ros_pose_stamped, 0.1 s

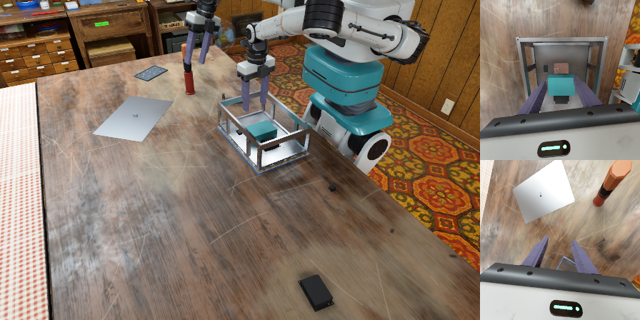R 495 -298 997, 31 -1 -95, -89 -34 -29, 61. L 361 -63 898, 0 -1 -100, -98 -19 0, 70. Base. Camera 871 855 1522, -34 -68 -65, -90 44 0
right_pose: {position: {x: 0.4955, y: -0.2984, z: 0.9973}, orientation: {x: -0.809, y: 0.567, z: -0.129, w: 0.088}}
right_gripper: {position: 0.0607}
left_pose: {position: {x: 0.3608, y: -0.0630, z: 0.8981}, orientation: {x: 0.772, y: -0.636, z: 0.006, w: 0.004}}
left_gripper: {position: 0.0698}
base: {forward: 0.0000, left: 0.0000, turn_left: 0.000}

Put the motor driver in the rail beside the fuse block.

right_pose: {position: {x: 0.4957, y: -0.2981, z: 0.9971}, orientation: {x: -0.809, y: 0.567, z: -0.130, w: 0.087}}
left_pose: {position: {x: 0.3708, y: -0.0243, z: 0.9137}, orientation: {x: 0.851, y: -0.525, z: 0.003, w: 0.004}}
left_gripper: {position: 0.0678}
